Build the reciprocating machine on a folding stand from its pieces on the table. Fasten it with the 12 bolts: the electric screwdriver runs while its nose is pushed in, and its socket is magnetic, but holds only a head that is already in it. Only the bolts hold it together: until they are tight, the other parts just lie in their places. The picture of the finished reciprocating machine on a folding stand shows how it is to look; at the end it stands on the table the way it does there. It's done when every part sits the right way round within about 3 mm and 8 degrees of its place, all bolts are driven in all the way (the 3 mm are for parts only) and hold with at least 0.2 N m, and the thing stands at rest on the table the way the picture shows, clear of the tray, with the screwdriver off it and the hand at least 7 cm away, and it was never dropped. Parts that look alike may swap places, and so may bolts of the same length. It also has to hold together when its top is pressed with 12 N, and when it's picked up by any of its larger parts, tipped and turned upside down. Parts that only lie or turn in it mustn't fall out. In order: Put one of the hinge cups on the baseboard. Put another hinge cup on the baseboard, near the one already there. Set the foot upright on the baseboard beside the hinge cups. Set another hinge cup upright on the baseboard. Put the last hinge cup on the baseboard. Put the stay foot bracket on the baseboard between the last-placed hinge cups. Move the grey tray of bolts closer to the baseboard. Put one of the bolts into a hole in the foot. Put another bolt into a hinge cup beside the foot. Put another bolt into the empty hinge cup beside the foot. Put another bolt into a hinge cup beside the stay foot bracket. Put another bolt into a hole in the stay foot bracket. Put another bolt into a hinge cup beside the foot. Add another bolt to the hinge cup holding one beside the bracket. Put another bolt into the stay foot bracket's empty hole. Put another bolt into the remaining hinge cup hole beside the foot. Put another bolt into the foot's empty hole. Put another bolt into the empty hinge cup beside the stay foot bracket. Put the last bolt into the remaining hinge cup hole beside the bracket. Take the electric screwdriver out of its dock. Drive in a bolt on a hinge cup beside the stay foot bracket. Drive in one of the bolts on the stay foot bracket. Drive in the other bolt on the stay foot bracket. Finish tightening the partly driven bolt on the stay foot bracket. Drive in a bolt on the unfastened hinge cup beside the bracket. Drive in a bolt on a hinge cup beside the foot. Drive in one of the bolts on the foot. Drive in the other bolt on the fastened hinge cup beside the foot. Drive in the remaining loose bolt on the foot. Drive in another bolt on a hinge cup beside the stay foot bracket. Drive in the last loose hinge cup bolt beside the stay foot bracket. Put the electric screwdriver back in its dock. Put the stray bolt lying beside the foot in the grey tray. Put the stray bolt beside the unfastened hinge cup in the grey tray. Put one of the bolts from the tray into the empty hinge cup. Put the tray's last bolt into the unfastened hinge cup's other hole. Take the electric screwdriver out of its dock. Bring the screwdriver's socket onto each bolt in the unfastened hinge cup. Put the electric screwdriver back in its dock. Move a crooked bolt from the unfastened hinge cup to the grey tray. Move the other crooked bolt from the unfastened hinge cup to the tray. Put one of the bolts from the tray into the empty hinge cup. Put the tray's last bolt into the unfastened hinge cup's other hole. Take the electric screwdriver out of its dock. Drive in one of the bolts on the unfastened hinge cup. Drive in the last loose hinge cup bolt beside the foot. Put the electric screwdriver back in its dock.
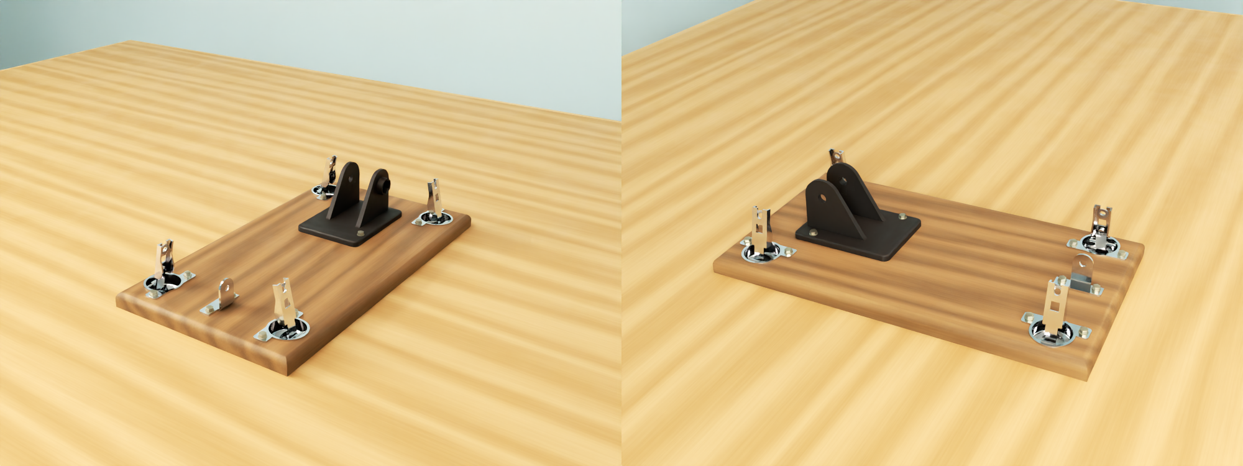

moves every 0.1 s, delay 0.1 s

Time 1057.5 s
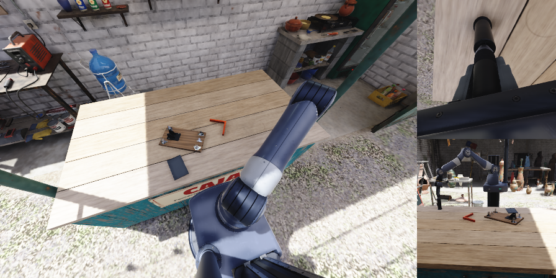C555 R628673402511598517418500557032e576570336

R499502499
R499501499
hold
hold
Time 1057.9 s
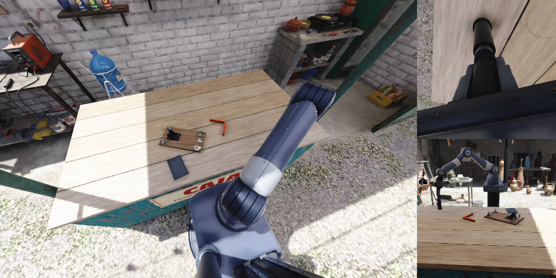C555 R627675402511598517418500557032e577571337

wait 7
R500499499500500499500
hold
hold
hold
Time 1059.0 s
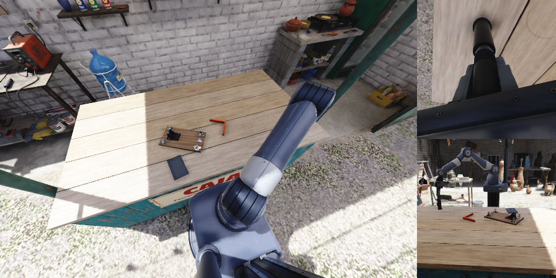C555 R627675402512598517418500557032e577571337

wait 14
R500500499500500500520
hold
hold
R499499499
hold
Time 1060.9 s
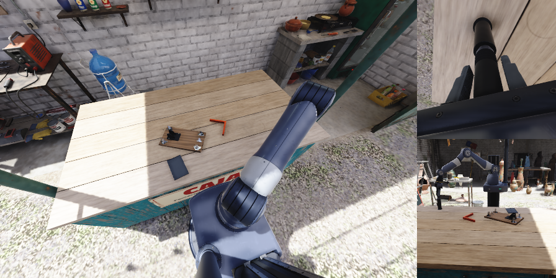C555 R627675402511598517418500557051e577571337

R500497499
R500494499
R499489499
R499484499
